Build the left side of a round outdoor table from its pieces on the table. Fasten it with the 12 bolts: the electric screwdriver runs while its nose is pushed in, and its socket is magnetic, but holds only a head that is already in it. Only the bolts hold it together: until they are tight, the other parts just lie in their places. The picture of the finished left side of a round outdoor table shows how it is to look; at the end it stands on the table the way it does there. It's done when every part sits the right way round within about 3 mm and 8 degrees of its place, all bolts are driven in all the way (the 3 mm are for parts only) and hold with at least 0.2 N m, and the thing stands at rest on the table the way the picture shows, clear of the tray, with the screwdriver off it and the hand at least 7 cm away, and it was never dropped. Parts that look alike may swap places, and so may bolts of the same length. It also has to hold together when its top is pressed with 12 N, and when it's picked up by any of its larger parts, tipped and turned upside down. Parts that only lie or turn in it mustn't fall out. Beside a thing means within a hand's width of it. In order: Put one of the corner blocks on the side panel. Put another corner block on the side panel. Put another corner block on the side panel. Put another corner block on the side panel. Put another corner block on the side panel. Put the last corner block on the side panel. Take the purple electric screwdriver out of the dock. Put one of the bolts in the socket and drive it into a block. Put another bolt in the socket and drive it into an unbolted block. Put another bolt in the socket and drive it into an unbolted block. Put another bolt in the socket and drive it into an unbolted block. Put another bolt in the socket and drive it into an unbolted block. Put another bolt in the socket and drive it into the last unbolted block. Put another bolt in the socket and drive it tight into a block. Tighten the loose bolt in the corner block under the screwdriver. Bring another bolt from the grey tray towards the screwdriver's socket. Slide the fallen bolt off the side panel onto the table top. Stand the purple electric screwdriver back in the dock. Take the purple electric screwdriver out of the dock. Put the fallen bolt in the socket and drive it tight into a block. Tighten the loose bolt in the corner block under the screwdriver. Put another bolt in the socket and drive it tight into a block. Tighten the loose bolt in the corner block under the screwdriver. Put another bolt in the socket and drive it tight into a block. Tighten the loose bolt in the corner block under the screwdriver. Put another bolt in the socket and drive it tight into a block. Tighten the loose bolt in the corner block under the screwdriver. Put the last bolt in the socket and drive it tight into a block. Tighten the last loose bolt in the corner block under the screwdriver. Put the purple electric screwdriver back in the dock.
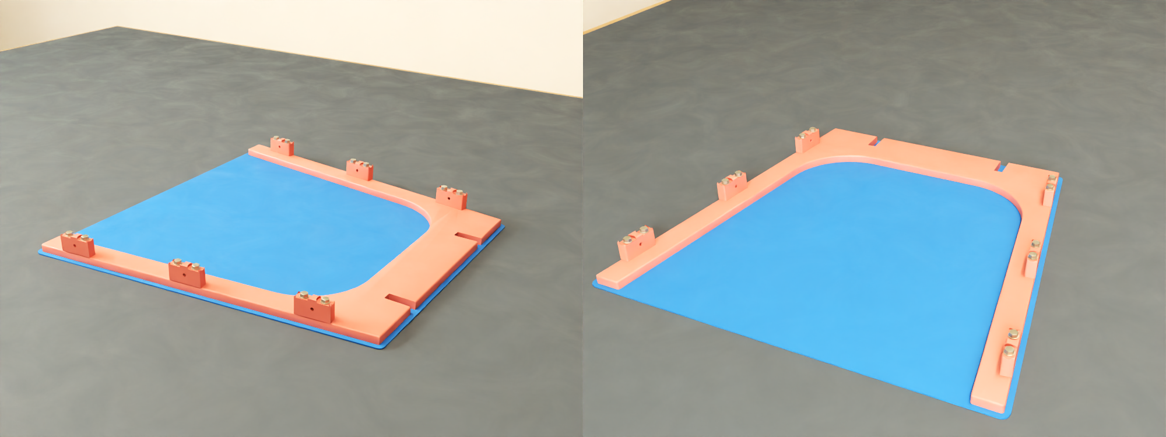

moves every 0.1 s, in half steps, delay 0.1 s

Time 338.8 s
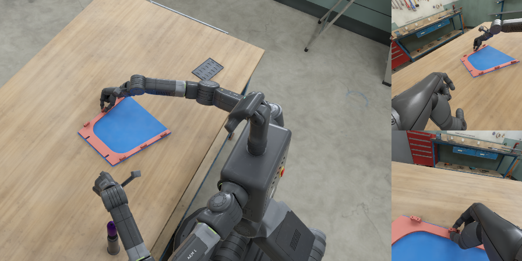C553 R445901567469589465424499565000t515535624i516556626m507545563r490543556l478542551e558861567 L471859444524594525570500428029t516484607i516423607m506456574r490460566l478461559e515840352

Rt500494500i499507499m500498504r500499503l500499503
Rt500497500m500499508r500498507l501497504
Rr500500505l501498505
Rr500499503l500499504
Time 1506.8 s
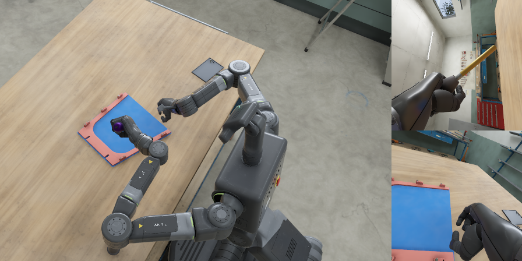C553 R509890551476597492464498593004t518533606i518561607m507543574r490540566l479539559e589845583 L460833491407536509511549414000t536437603i520465571m505466571r491470567l479471565e479833392

hold
R501498496
Lr499489486
hold
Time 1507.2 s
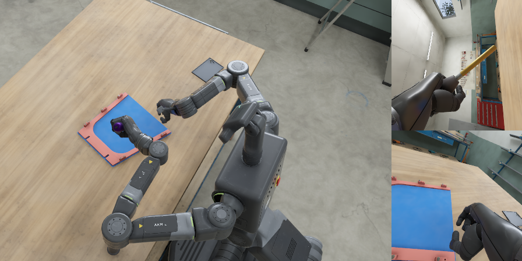C553 R508890551476597493463497593004t518533606i518561607m507543574r490540566l479539559e588845582 L460833491407536509511549414000t536437603i520465571m505466571r491470567l479471565e479833392

Ll500490482
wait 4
B500497500
B500487500
B500474500
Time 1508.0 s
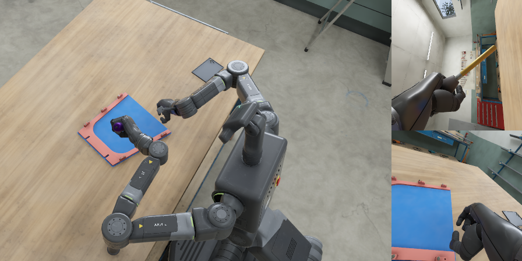C553 R508890551476597494463497593004t518533606i518561607m507543574r490540566l479539559e588845583 L461833491407536509511549414000t536437603i520465571m505466571r491470567l479471565e479833392

R505498507 B500462500
B500452499
Ll499490482 B500445499
Lm500491486 B500442500
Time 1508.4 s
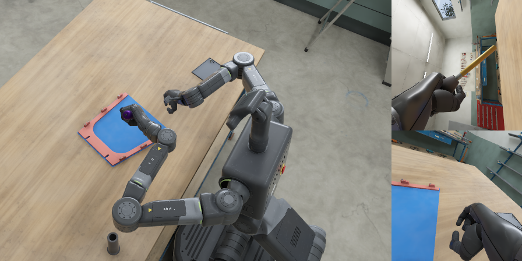C553 R515890565476597493463497593004t518533606i518561607m507543574r490540566l479539559e596845596 L467833505407536509511549414000t536437603i520465571m505466571r491470567l479471565e486833406

B500443500
R500498497 B500448500
B500457499
B500466500
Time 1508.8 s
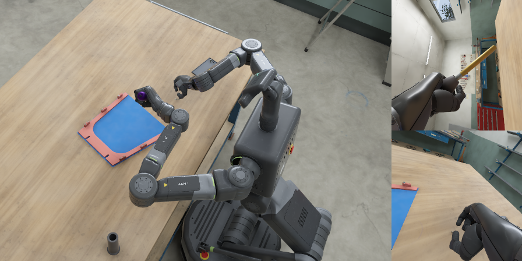C553 R527890590476597493463498593004t518533606i518561607m507543574r490540566l479539559e606845618 L479833530407536509511549413000t536437603i520465571m506466570r491470567l479471565e497833428

Lm500491487 B500479500
hold
hold
hold
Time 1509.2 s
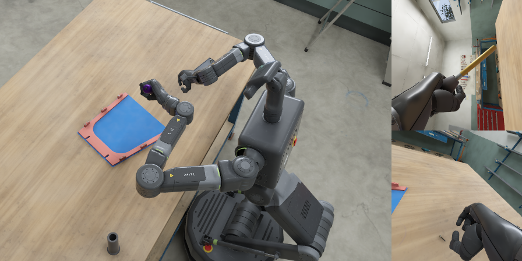C553 R530890596476597493463498593004t518533606i518561607m507543574r490540566l479539559e610845627 L483833536407536509511549413000t536437603i520465571m506466571r491470567l479471565e501833436

Ll500490482
hold
hold
hold
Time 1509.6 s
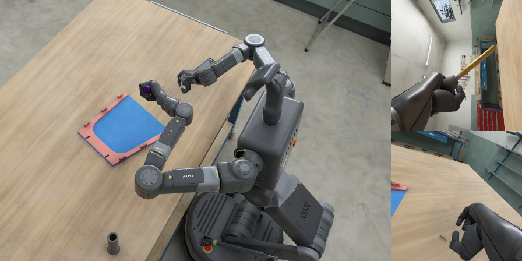C553 R530890596476597493464497593004t518533606i518561607m507543574r490540566l479539559e610845627 L482833536407536509511549414000t536437603i520465571m506466571r491470567l479471565e501833437

hold
hold
hold
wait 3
R501502498
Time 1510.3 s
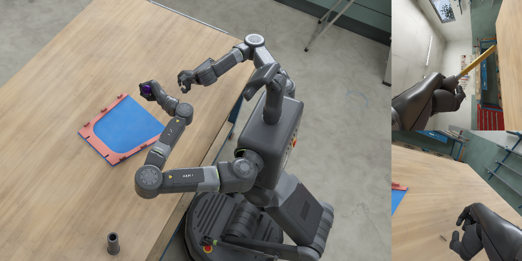C553 R530890596476597493463497593004t518533606i518561607m507543574r490540566l479539559e610845627 L482833536407536509511549414000t536437603i520465571m506466571r491470567l479471565e501833437

R501510498
R501522498 Ll500489482
R501532498
R501536498
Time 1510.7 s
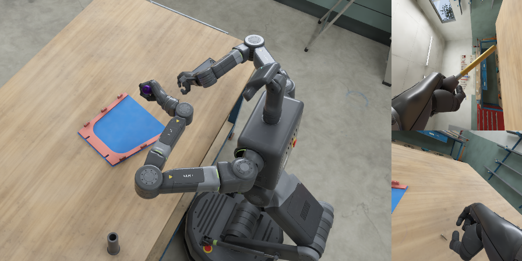C553 R530893596476597493463497593004t518533606i518561607m507543574r490540566l479539559e610846627 L482833536407536509511549414000t536437603i520465571m506466571r491470567l479471565e501833437

R501530498
R503522500
R504514498
R503508500
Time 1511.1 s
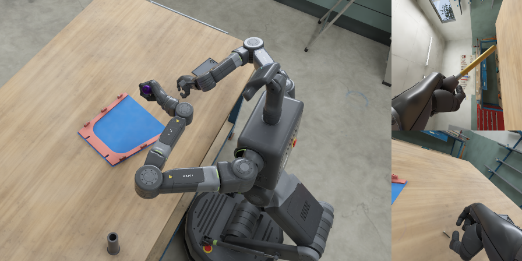C553 R530899596476597493463497593004t518533606i518561607m507543574r490540566l479539559e611849626 L482833536407536509511549414000t536437603i520465571m506466571r491470567l479471565e501833437

R501502498
R501500498
hold
hold
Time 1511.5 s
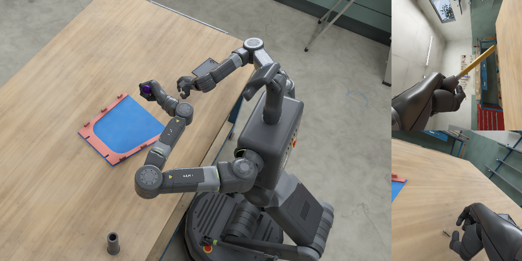C553 R530900596476597493464497593004t518533606i518561607m507543574r490540566l479539559e611850626 L482833536407536509511549414000t536437603i520465571m506466571r491470567l479471565e501833437

Lm499490488l500490482
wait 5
Lm500491487
hold
hold
hold
Ll499490482
hold
R500498497500498500500
R497504495500494500500
R493512489500492500500
R493518487500488500500
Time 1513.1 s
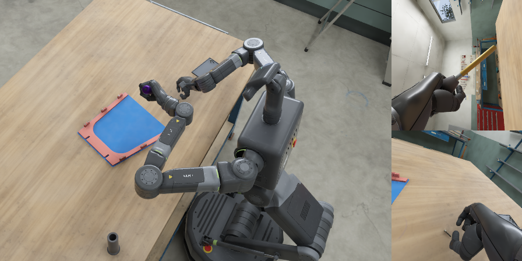C553 R530900595476597493462497592004t518533606i518561607m507543574r490540566l479539559e611850626 L482833536407536509511549414000t536437603i520465571m505466571r491470567l479471565e501833437

R490518487500488500500
R493514489500490500500
R495508491500492500500
R499504492 Ll500490482
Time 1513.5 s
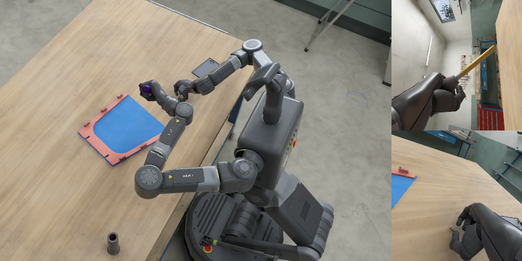C553 R528904593477597491455498589004t518533606i518561607m507543574r490540566l479539559e610852626 L482833536407536509511549414000t536437603i520465571m505466571r491470567l479471565e501833437

hold
R503504497
R501508498e497498500 Lm500491487
R501510498
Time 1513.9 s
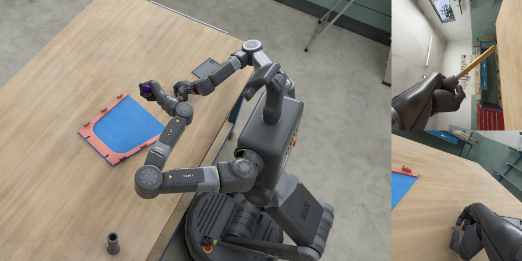C553 R528906592477597491453498588004t518533606i518561607m507543574r490540566l479539559e610852626 L482833536407536509511549414000t536437603i520465571m505466571r491470567l479471565e501833437

R498508499
R501510498
R501512498
R501510498
